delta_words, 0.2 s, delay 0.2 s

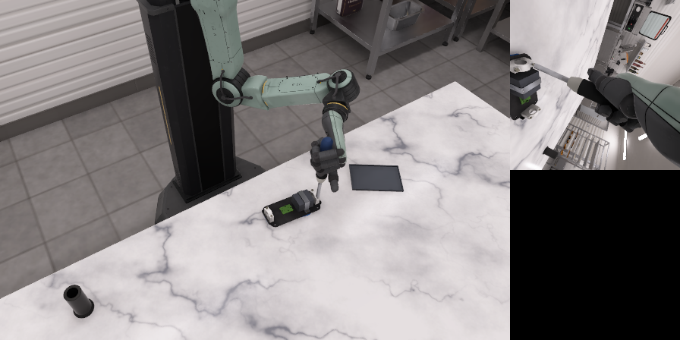R 120 817 680, -81 33 -49, 53 3 -85, 0, tips 80 114 95, 28 38 83, 6 37 70, -16 38 60. Camera 996, 0 76 65, 100 0 0

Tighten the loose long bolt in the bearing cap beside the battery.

R left 1 down 3 near 1 tipaway 0t499500501i500500495m500503499r500503498
